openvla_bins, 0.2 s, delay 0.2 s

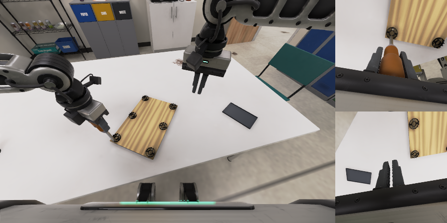R 99 -74 370, 0 62 79, -94 -27 21, 7. L -235 50 393, 0 62 78, 92 31 -24, 37. Base. Head 0 52. Camera 478, 0 -62 -79

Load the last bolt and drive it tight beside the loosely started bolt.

128 128 128 128 128 128 20 128 128 128 128 128 128 62 128 128 128 128 128
